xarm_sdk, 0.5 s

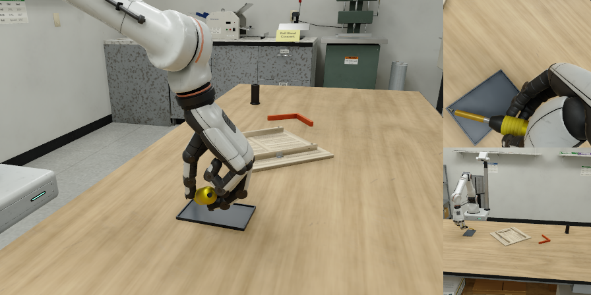R 634 62 837, -39 -1 -92, 88 29 -38, 25, tips 21 44 176, 34 90 178, 9 89 178, -15 61 79, -31 59 72. Base. Camera 858 -542 1167, -28 90 -34, 96 29 -1
arm.set_servo_cartesian([634.1, 62.5, 837.2, -157.7, -5.7, 105.9])
arm.set_gripper_position(154)
arm.move_thumb(21.5, 43.5, 176.4)
arm.move_index(33.7, 90.4, 177.9)
arm.move_middle(9.1, 88.5, 178.1)
arm.move_ring(-14.5, 61.4, 79.4)
arm.move_little(-31.3, 58.9, 72.5)
base.move(0.0, 0.0, 0.0)

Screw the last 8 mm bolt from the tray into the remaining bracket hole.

arm.set_servo_cartesian([635.7, 68.3, 830.9, -157.9, -5.0, 107.2])
arm.set_gripper_position(62)
arm.move_thumb(23.2, 68.6, 168.4)
arm.move_index(31.8, 77.9, 174.2)
arm.move_middle(7.7, 75.4, 172.8)
arm.move_ring(-14.7, 61.7, 78.8)
arm.move_little(-30.7, 58.9, 72.7)
